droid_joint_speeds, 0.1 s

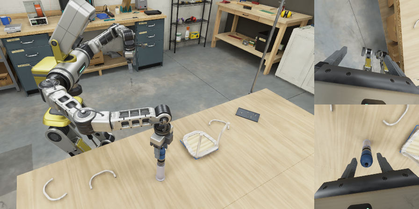R joints 89 43 -83 54 86 -95 -140, 567 -376 199, 0 -1 -100, 48 88 0, 59. L joints 113 59 -90 124 107 -98 66, 352 214 302, 9 -1 -100, 0 -100 1, 110. Torso joints 394. Base. Camera 574 -978 907, -4 80 -60, 100 6 2

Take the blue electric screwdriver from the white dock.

[-0.19, 0.01, 0.01, 0.01, -0.04, 0.18, 0.00, 0.55, 0.00, 0.00, 0.00, 0.00, 0.00, 0.00, 0.00, 0.00, 0.000, 0.000, 0.000, 0.00]
